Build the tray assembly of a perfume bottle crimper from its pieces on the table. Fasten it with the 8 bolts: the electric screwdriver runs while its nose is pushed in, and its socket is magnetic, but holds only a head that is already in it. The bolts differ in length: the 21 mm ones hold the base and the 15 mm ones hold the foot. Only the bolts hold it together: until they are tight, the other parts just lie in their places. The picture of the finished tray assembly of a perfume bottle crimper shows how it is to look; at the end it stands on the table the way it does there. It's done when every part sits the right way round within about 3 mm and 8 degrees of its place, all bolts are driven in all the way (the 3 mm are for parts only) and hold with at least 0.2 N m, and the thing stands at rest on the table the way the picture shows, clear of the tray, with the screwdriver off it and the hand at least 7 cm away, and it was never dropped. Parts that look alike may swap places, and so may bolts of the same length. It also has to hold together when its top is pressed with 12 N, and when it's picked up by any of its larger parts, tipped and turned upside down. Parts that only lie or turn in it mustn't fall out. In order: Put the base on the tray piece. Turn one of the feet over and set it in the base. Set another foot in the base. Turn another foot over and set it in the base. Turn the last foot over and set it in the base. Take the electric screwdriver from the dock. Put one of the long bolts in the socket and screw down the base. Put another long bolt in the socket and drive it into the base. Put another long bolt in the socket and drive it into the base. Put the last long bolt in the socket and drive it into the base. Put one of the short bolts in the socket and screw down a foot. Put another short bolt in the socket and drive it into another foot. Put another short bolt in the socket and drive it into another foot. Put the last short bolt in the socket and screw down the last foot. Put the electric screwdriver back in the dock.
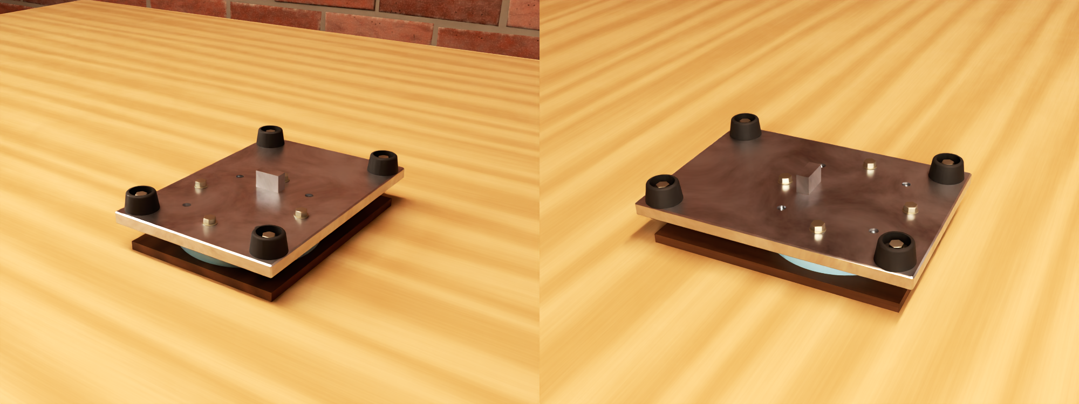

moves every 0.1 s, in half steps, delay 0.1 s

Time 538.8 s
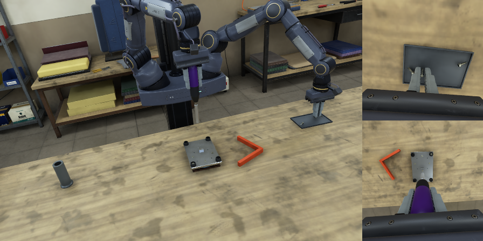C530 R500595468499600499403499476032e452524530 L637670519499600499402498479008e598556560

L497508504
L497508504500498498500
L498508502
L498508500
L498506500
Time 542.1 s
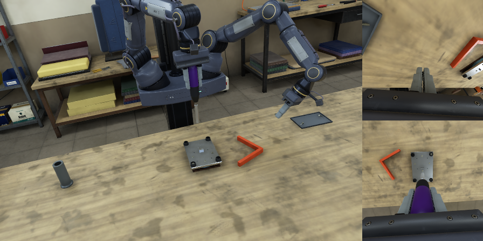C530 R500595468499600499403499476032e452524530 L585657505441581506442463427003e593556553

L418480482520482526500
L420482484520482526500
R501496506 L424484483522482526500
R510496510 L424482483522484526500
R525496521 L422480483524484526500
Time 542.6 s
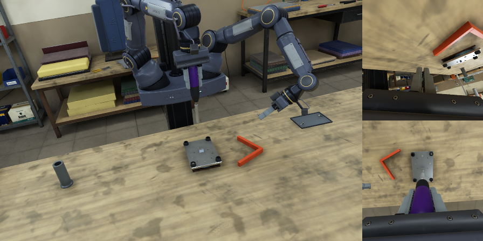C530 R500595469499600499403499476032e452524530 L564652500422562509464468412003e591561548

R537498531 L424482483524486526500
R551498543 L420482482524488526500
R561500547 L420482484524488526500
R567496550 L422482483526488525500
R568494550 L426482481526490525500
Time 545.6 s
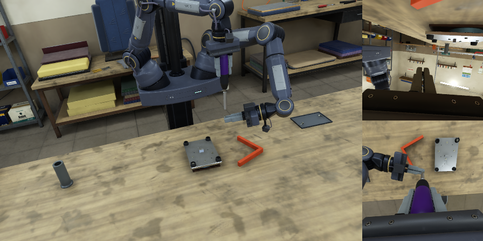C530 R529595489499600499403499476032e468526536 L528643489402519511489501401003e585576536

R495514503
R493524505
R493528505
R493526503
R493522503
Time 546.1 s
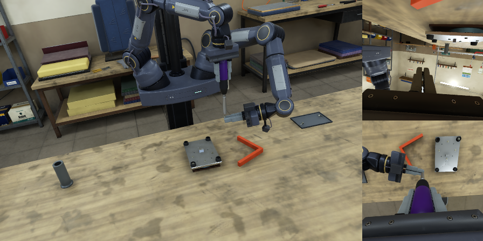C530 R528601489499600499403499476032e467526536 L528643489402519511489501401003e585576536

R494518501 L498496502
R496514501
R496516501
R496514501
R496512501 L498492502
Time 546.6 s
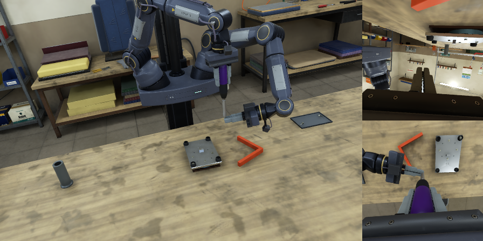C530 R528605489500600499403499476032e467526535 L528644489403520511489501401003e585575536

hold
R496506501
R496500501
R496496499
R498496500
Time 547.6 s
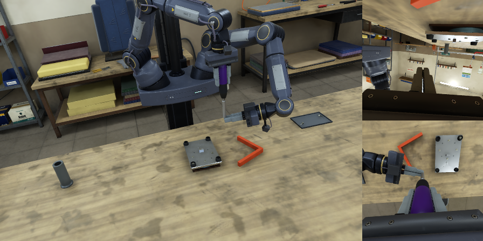C530 R527604489500600499403500476032e467526535 L528643489402519511489501401002e585575536

hold
hold
hold
hold
hold
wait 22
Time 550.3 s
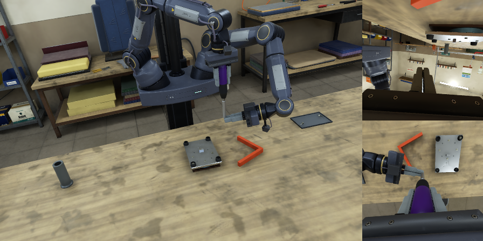C530 R527604489500600499403500476032e467526535 L528643489402519511489501401002e585575536

hold
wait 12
L498498502500500500516
hold
hold
R498498502
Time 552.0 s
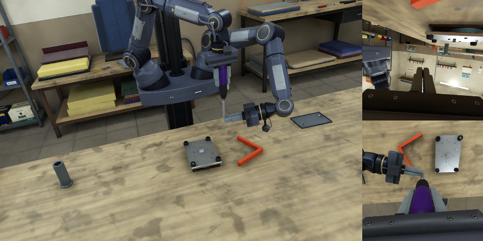C530 R527605489500600499403500476032e467526535 L528643489402519510489501401002e585575536

hold
hold
hold
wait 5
R495496503
R489494504
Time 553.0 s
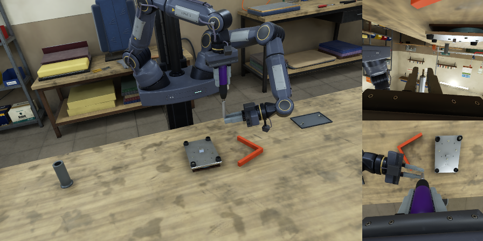C530 R527605489499600499403499476032e467526535 L528643489402519511489501401018e585575536

R481494505
R469496503 L496500501
R459506501 L489504496499500496500
R446520497 L476512488498500489500
R438536493 L463520479499500484500
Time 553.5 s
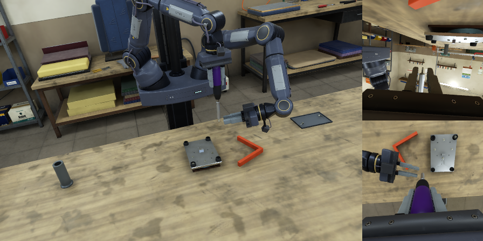C530 R519607489499600498403499476032e461523536 L526644488403522511489500401018e583575535

R441548492 L447530469498500477500
R452550496 L434538460497500473500
R468546497 L430542458497500471500
R482536497 L436542461497500473491
R492524501 L443542468496500477500
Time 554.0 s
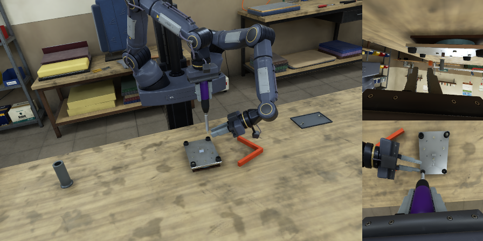C530 R509618487499600499403499477032e457523534 L511653479410542511489501401018e573574528

R498512502 L457538478497498483500
L473530491
L486524498499500496500
R500496502 L494516501
L496510501
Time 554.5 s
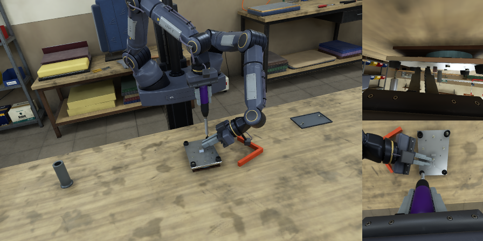C530 R508621487499600499403499476032e458524533 L503662475415551510489500401008e563577523

L498506502
hold
hold
hold
hold
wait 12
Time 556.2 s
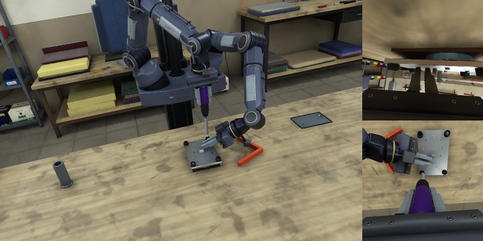C530 R508621487499600499403499477032e458524533 L502663474414550510489500401008e563579523

hold
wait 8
R499498504
R501502506
R503504507
R501504504
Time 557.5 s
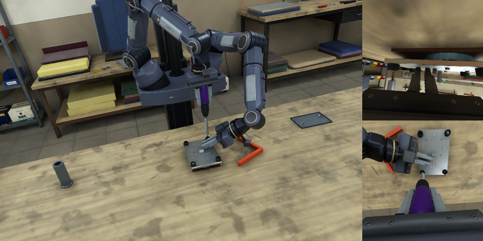C530 R509622488499600499403499477032e458524533 L502663474414550509489500401008e563579523

R500504502
R500504500
hold
hold
hold
hold
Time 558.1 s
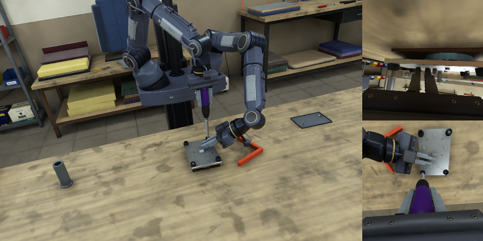C530 R509624488499600499403499477032e459525532 L502663474414550509489500401008e563579523

R498498502
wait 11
R500500502
R500502502
R498502502
R496500501
R496500501
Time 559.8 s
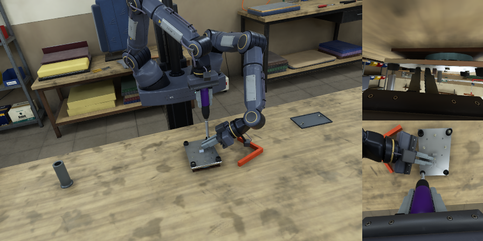C530 R509625488499600499403499477032e459525532 L502663474414550509489500401008e563579523

R498500502
R498500500
R498502500
hold
R500500502
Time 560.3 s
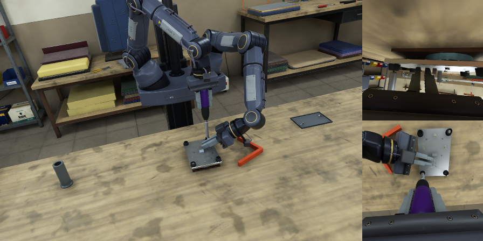C530 R509626487499600499403499477032e459525532 L502663474414550509489500401008e563579523

hold
R500500502
hold
hold
L500498502500500500500
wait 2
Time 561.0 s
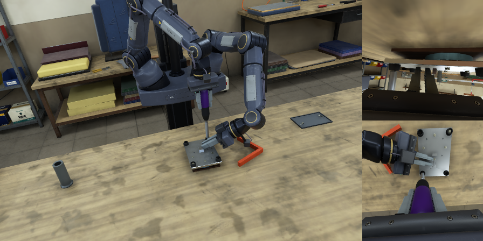C530 R509626487499600499403499477032e460525532 L503663474414550510489500401008e563579523

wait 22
R500496502
R502494502
hold
hold
hold
hold
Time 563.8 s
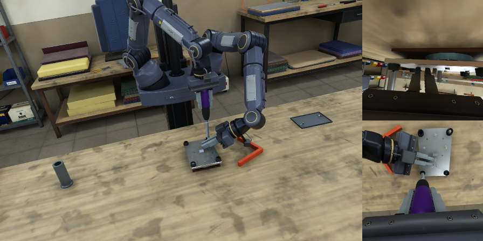C530 R509626487499600499403499477032e460525532 L503663474414550510489500401008e563578523

hold
hold
R499496504
hold
hold
R500496502
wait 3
R500498502
R500502502
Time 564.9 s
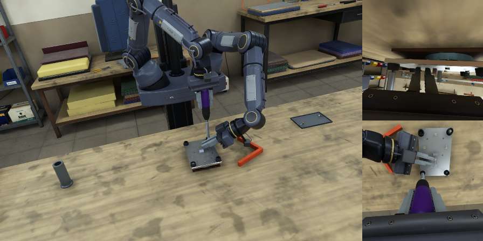C530 R509626488499600499403499477032e460525532 L503663474414550510489500401008e563579523

R500506502
R497506504
R495508503
R495510503
R495510503
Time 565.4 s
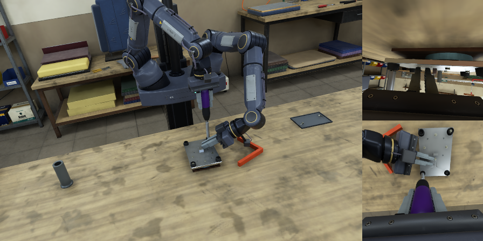C530 R509627488500600498403499477032e460525532 L503663475414550510489500401008e563579523

R495510503
R495508503
hold
R497506506
hold
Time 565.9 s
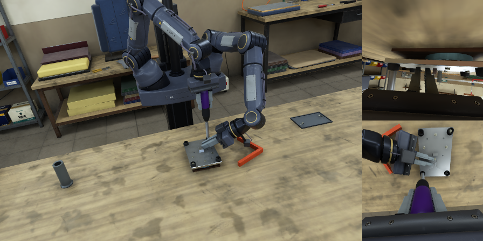C530 R509627488500600498403499476032e460525532 L503663475414550510489500401008e563579523

R499506504
hold
R498508502
hold
hold
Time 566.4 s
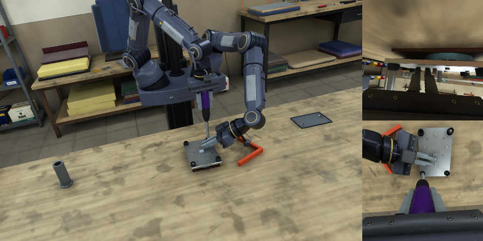C530 R509627488499600498403499476032e460526532 L503663474414550510489500401008e563579523

hold
hold
hold
R497508504
hold
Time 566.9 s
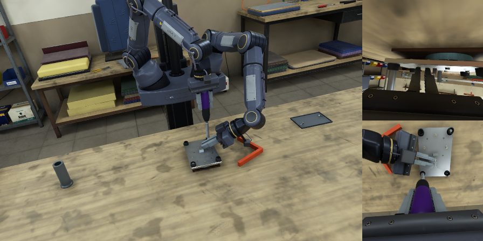C530 R509627488499600498403499476032e460526531 L503663474414550510489500401008e563579523

R497508506
R497510506
hold
hold
R497508504
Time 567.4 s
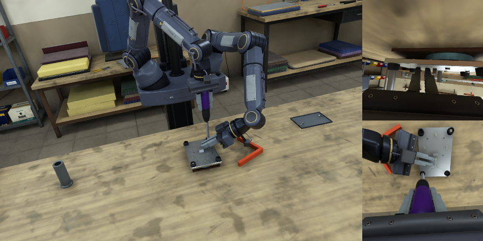C530 R509628488499600498403499476032e460526532 L503663475414550510489500401008e563579523

R497510504
hold
hold
R497510504
hold
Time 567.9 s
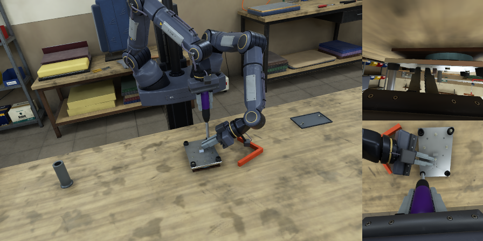C530 R509628488499600498403499476032e461526531 L503663474414550510489500401008e563579523

R497510504
hold
hold
R497510504
hold
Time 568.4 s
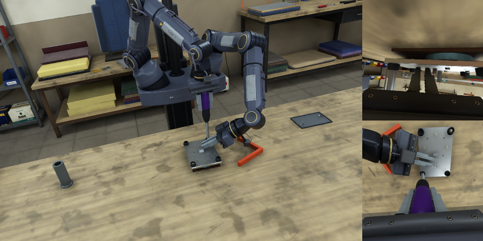C530 R509628488499600498403499476032e461526531 L503663474414550510489500401008e563579523

R497510504
hold
hold
R497510504
hold
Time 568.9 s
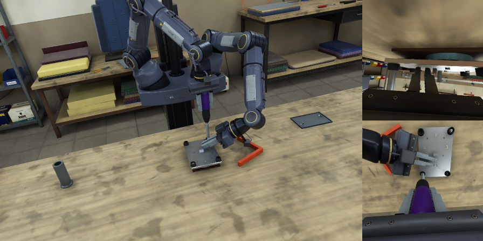C530 R509629488499600498403499476032e461526531 L503663474414550510489500401008e563579523

R497510504
hold
hold
R495510503
hold
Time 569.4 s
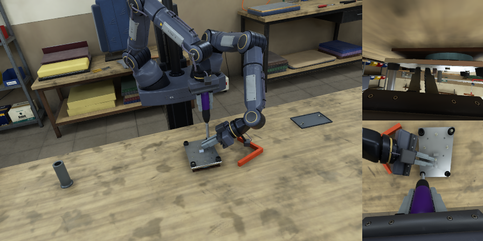C530 R509629488499600498403499476032e461526531 L503663474414550510489500401008e563579523

hold
R497512504
hold
R497510504
hold
hold
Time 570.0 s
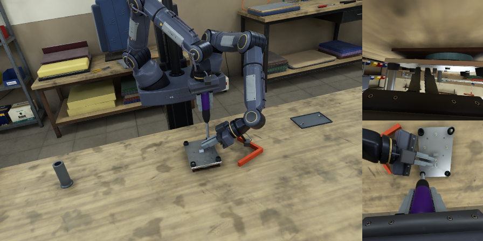C530 R509629488499600498403499476032e461526531 L503663475414550510489500401008e563579523

hold
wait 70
R497508506
R497504504
R498498502
R500492502
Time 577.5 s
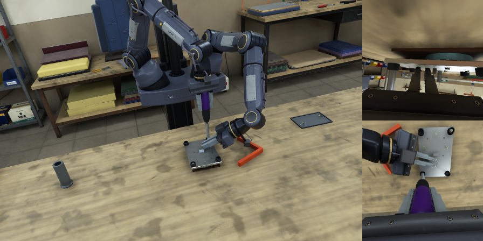C530 R509628488499600498403499476032e461526531 L503663474414550510489500401008e563579523

R500486502
R498476502
R496460499
R493448491
R492440478 L500496502
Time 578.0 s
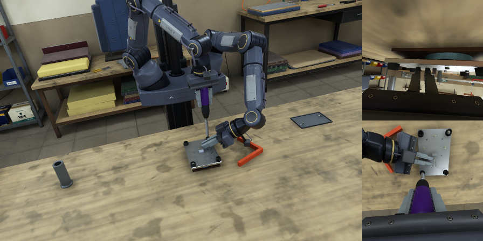C530 R509622487499600499403499477032e459525532 L503663474414550510489500401008e563578523

R483434467 L506486501
R478430460 L514474500
R476432453 L528464503498500498500
R475432447 L542458505497502495505
R476438449 L556466514495502491500
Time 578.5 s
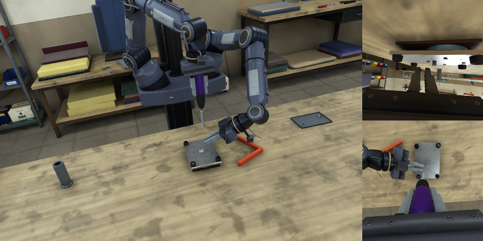C530 R504605476499600499403499476032e454523533 L507657475415551509489499401008e565574525

R482446460 L570478520494502487500
R487460471 L584490529493504483500
R491476484 L590502532491506480500
R495488493 L596506535491506480500
L599504537491506480500
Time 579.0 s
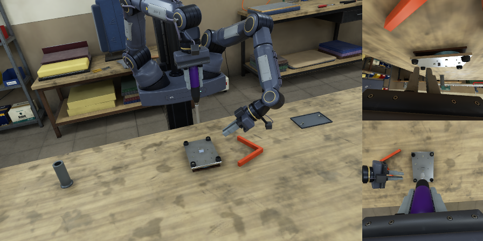C530 R500595468499600499403499476032e453525530 L530654481424565508485494401013e573562533

L597502537492506478500
L592502532492506478500
L594502532494508479500
L594504534493508481500
L596506535494508479500
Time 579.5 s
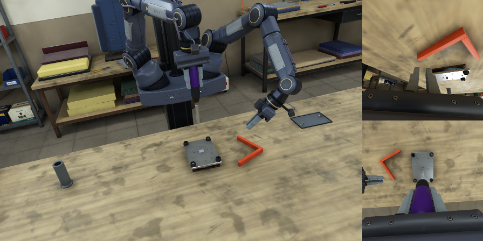C530 R501595468499600499403499476032e453525530 L554655489437577507478491403013e577556539

L594506532494508479500
L594502530492508478500
L594500532492506478500
L594500534494506479500
L598500533495508479500
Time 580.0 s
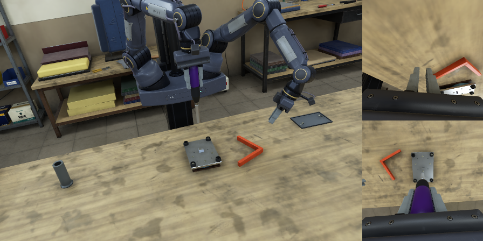C530 R501595468499600499403499476032e453525530 L580657498453588504470489405013e582551545

L596502531495508479500
L596502533494508479500
L598504531494508479500
L597506529495508479500
L596506533496508477500
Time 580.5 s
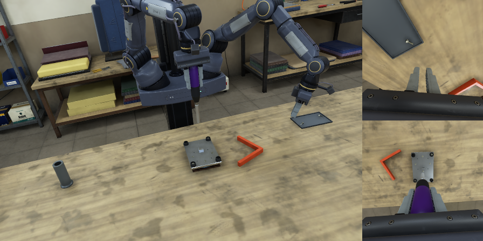C530 R501595468499600499403499476032e453525530 L606658506471596502461490408013e587550550

L596502535496508477500
L597496539496508477500
L595496537495508479500
L589502536497508479500
L584510533497508481500
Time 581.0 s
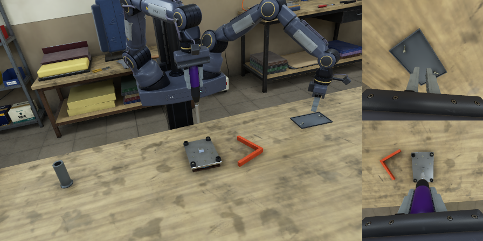C530 R501595468499600499403499476032e453525530 L632659515490599500453495412013e591552555

L563518523498506486500
L542522515498504489500
L521518508
L505512505
L498506502500500498500
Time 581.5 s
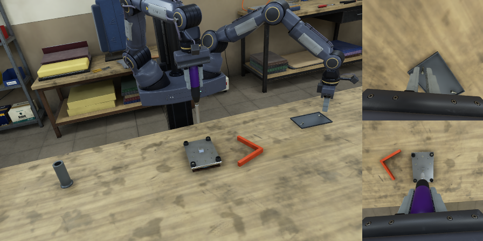C530 R501595468499600499403499476032e453525530 L645664520499600499449499414013e596557556

hold
hold
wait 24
L498498502
L495502503
L491506505
